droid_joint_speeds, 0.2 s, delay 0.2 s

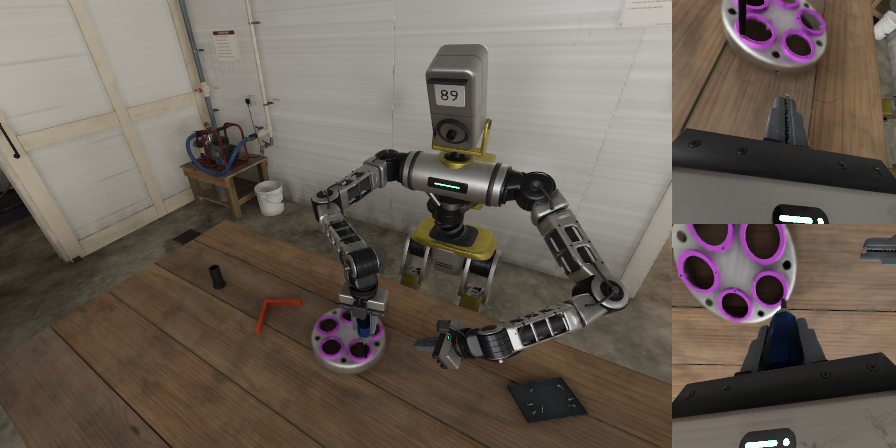R joints 85 14 -85 69 84 -92 40, 526 -51 171, 0 0 -100, -25 97 0, 33. L joints 47 43 -64 91 108 -56 121, 440 71 82, -3 -79 -61, -99 -6 12, 2. Torso joints 403. Base. Camera 1021 246 854, -68 -50 -54, -55 83 -7

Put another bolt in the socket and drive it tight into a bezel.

[0.00, -0.01, 0.00, -0.01, 0.00, 0.00, -0.01, 0.79, -0.15, -0.59, 0.19, -0.58, 0.22, 0.02, -0.73, 1.00, 0.000, 0.000, 0.000, 0.00]
